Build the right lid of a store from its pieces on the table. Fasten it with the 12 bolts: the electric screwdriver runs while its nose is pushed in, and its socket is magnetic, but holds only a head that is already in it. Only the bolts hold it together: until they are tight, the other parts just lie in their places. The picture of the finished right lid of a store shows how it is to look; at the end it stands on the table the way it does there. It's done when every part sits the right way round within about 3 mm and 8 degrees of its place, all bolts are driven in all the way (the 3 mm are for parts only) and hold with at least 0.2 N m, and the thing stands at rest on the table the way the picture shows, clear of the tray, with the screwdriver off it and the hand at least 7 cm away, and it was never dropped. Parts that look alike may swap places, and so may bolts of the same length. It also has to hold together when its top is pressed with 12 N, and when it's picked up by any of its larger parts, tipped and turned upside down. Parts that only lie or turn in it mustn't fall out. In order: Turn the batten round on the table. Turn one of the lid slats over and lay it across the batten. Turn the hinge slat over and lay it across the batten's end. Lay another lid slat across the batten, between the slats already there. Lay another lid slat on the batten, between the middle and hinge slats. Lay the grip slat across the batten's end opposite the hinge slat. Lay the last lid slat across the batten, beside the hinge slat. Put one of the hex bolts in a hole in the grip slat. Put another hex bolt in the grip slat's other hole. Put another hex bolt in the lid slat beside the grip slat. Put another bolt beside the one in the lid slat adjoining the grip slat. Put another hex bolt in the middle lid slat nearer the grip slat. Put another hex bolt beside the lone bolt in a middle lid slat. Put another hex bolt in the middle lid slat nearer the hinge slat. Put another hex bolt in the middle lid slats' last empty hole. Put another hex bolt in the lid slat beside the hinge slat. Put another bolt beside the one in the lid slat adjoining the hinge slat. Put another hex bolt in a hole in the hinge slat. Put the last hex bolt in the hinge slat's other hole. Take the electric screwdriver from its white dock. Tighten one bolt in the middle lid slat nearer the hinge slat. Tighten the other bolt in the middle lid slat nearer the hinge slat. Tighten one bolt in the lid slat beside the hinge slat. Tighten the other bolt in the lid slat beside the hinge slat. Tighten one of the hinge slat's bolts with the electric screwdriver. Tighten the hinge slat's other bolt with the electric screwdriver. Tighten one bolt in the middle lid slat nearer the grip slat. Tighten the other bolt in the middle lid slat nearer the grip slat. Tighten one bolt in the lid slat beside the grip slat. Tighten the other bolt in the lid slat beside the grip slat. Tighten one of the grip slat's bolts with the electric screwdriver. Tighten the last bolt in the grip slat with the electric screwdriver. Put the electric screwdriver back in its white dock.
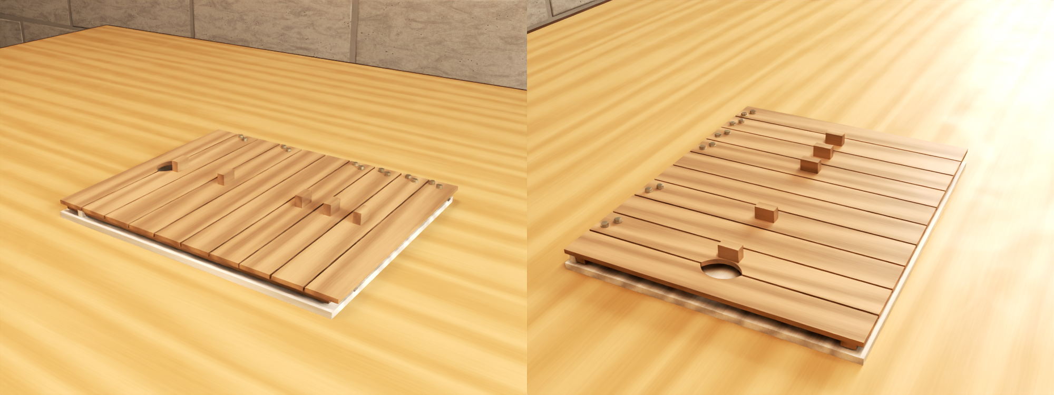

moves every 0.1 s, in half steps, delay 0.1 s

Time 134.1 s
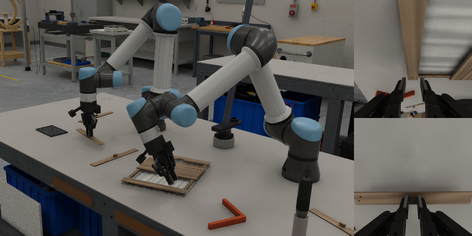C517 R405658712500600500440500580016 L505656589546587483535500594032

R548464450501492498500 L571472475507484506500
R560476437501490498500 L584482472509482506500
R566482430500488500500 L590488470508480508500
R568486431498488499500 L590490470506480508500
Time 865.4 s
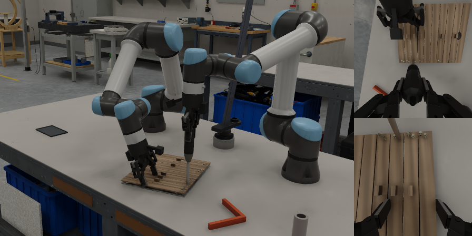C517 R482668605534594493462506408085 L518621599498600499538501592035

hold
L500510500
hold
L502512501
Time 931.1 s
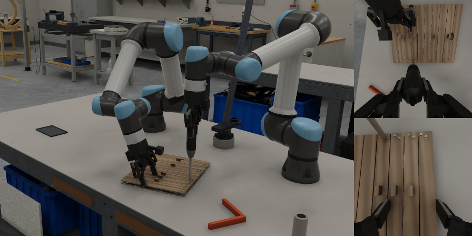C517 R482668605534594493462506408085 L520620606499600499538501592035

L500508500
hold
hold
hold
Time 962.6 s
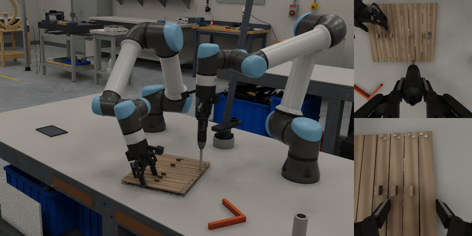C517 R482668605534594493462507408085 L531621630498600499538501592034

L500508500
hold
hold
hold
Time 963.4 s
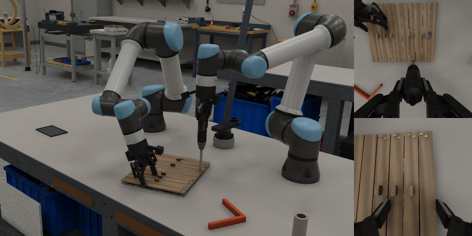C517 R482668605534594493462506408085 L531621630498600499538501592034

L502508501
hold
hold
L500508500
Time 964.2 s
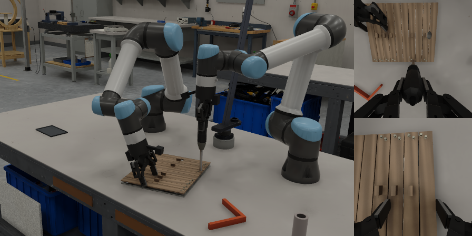C517 R482668605534594493462506408085 L531621630498600499538501592034

hold
L500510500
hold
hold
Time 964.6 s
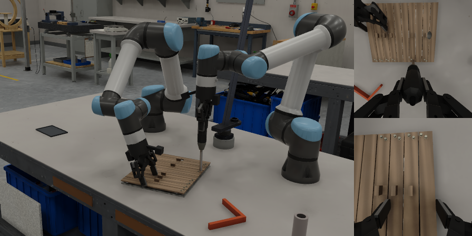C517 R482668605534594493462506408085 L531622630498600499538501592034

L501510502
hold
L502512501
hold
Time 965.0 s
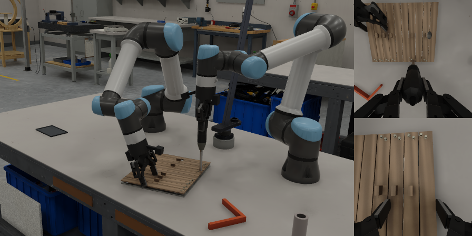C517 R482668605534594493462506408085 L531622630498600499538502592034

hold
hold
hold
L500512500
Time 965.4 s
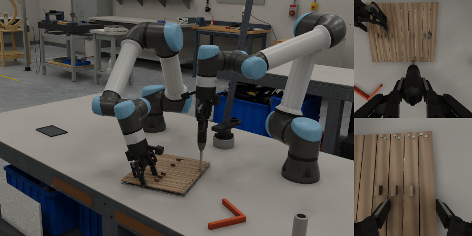C517 R482668605534594493462506408085 L531622630498600499538501592034

hold
hold
hold
hold
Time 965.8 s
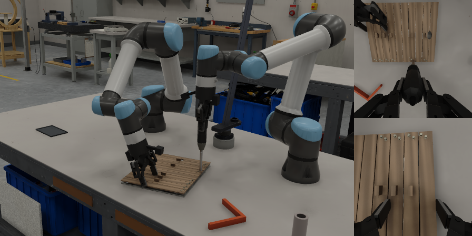C517 R482668605534594493462506408085 L531622630498600499538501592034

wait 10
L502508501
L502502501
L502492501
L500482500
L501478504
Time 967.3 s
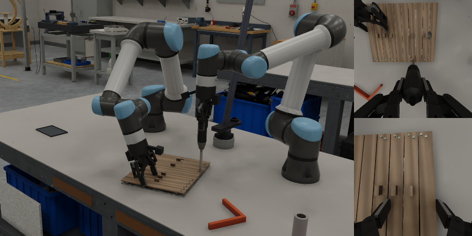C517 R482668605534594493462507408085 L531621630498600499538501592034

L503474513
L507480531
L514490551
L517498554
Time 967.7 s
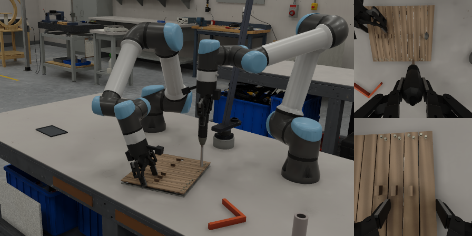C517 R482668605534594493462507408085 L532617635499600499538501592034

L512502540
L507504522
L502502509
L499500502
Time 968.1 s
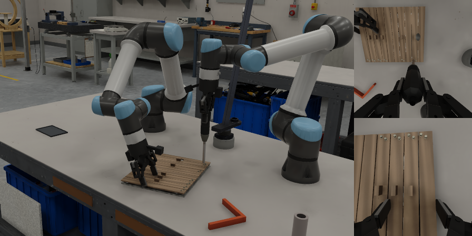C517 R482668605534594493462507408085 L535618643498600499538501592034

hold
hold
hold
hold
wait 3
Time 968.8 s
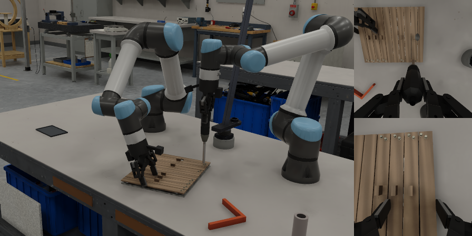C517 R482668605534594493462507408085 L535618643498600500538501592034

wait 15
L500500500
L500502500
L500504500
L500504500
L500504500
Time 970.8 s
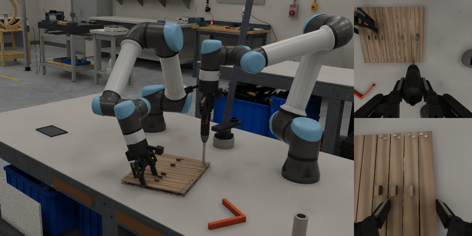C517 R482668605534594493462507408085 L535619643498600500538501592034

L500502500
L501502498
L499500498
L501500498
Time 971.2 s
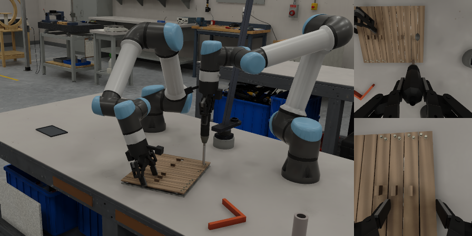C517 R482668605534594493462507408085 L535619642499600500538501592034

L504500499
L504500501
L501500504
L497500505
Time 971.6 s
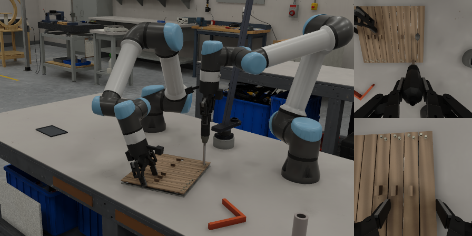C517 R482668605534594493462507408085 L535619642498600500538501592034

L496500501
L497500497
L499502496
hold
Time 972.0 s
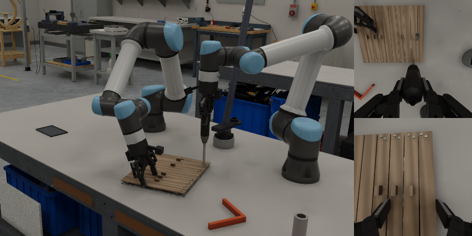C517 R482668605534594493462507408085 L535619642499600500538500592034

L502502501
L503504503
L501504502
hold
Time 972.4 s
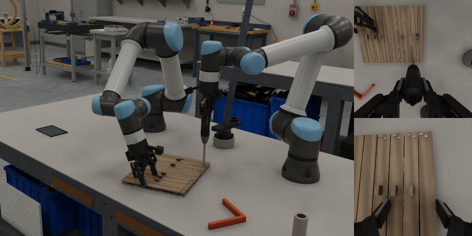C517 R482668605534594493462507408085 L535620643499600499538501592034

hold
L500502500
L500504500
L500508500
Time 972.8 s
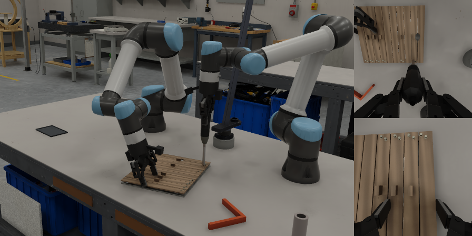C517 R482668605534594493462507408085 L535620643498600499538501592034

L500508500
L500506500
L500506500
hold
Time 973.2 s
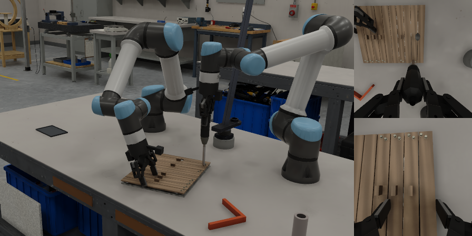C517 R482668605534594493462507408085 L535620643498600499538501592034

L500506500
L500508500
hold
hold
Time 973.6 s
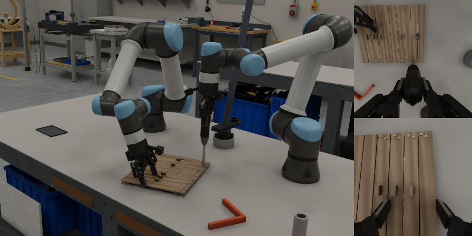C517 R482668605534594493462507408085 L535621642498600499538501592034

hold
L502508501
hold
hold
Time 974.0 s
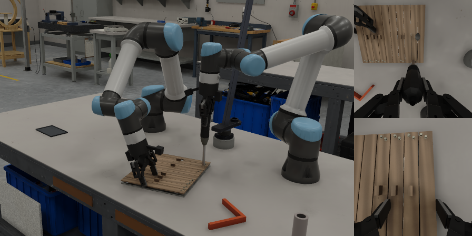C517 R482668605534594493462507408085 L535621643498600499538501592034

L500508500
hold
hold
L500508500
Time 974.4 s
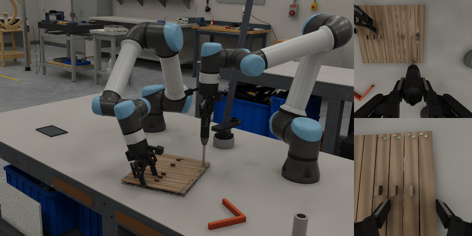C517 R482668605534594493462507408085 L535621642498600499538501592034

hold
hold
L502508501
hold
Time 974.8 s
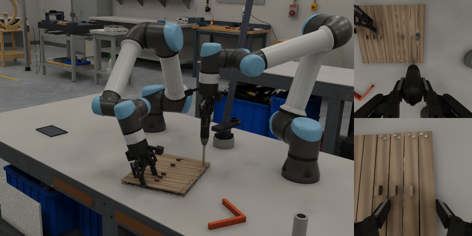C517 R482668605534594493462507408085 L535621642498600500538501592034

L500510500
L500510500
hold
hold
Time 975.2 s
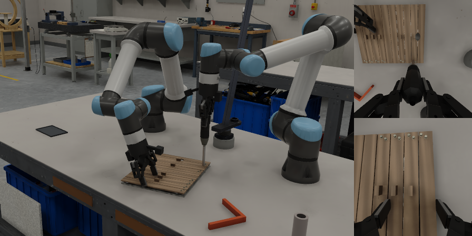C517 R482668605534594493462507408085 L535621642498600500538501592034

L500512500
hold
hold
L502512501
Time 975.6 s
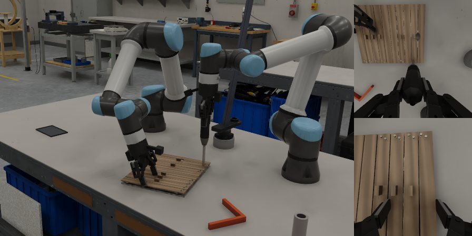C517 R482668605534594493462506408085 L535622642499600500538501592034

hold
hold
L502512501
hold
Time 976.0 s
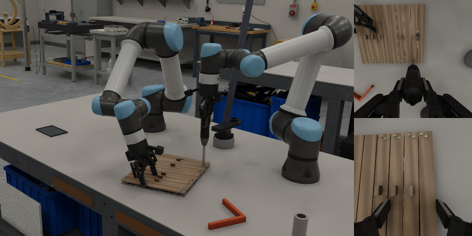C517 R482668605534594493462506408085 L535622642498600500538501592034

L500512500
L500512500
hold
L502512501
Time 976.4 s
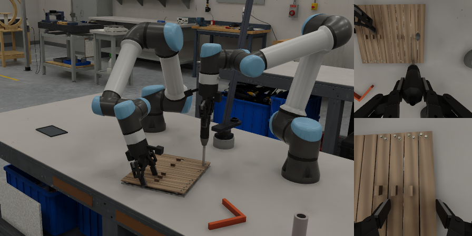C517 R482668605534594493462506408085 L535622642498600500538501592034

hold
hold
hold
hold
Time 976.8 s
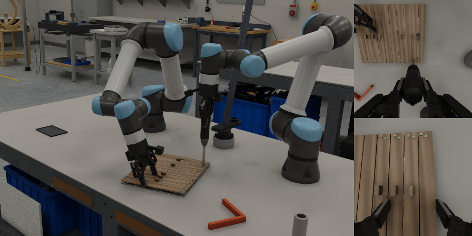C517 R482668605534594493462506408085 L535622642498600499538501592034

L499514502
hold
R500500500 L500498500
hold
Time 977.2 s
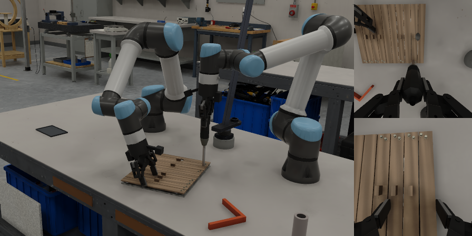C517 R482668605534594493462507408085 L535622643499600499538501592034

hold
hold
hold
hold
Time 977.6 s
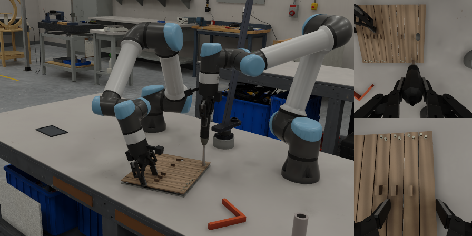C517 R482668605534594493462506408085 L535621642498600499537501593034

hold
hold
hold
L502502501
L502496501
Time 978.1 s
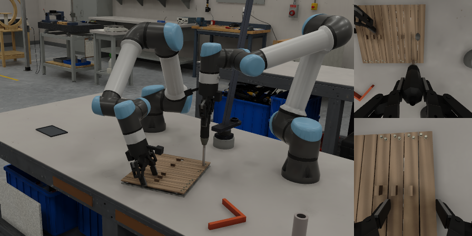C517 R482668605534594493462506408085 L535621642498600499538501592034

L500490500
L500482500
L499474502
L505478505
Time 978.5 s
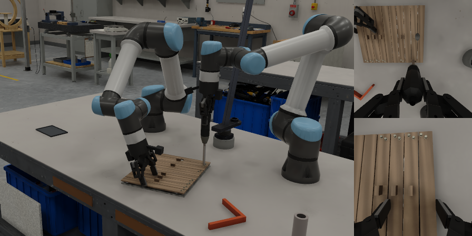C517 R482668605534594493462506408085 L535619643498600500538501592034

L512486509
L510494509
L507500506
L503504503
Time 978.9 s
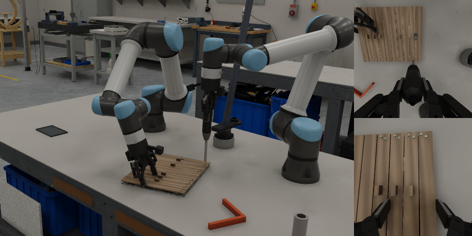C517 R482668605534594493462506408085 L537617644498600500538501592034

hold
hold
hold
hold
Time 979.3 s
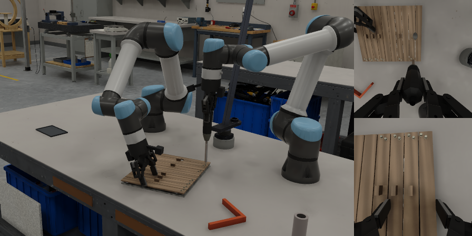C517 R482668605534594493462506408085 L537617644498600500538501592034

hold
hold
hold
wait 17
L501502498
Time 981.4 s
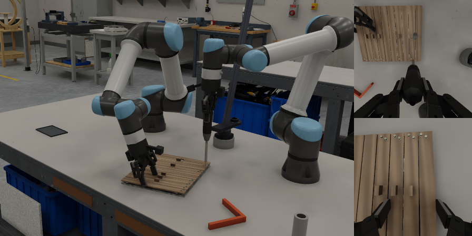C517 R482668605534594493462506408085 L537617644498600500538501592034

L501504498
L501504498
L500504500
L500504500
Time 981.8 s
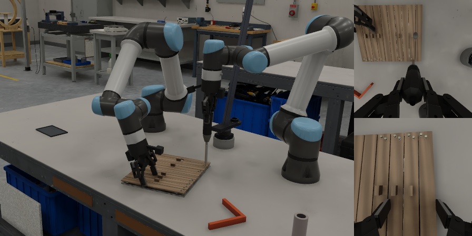C517 R482668605534594493462506408085 L537619644498600500538501592034

L500504500
hold
L501502498
L502502499
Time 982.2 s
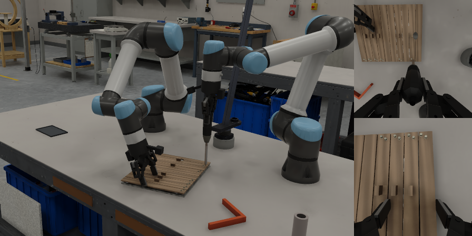C517 R482668605534594493462506408085 L537619644498600500538501592034

hold
L503502503
L501502504
L499502504
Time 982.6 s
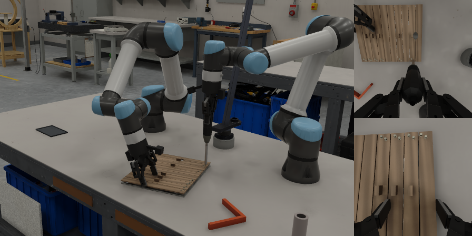C517 R482668605534594493462506408085 L537619644498600499538502592034

L496502499
hold
L501500498
L502502499
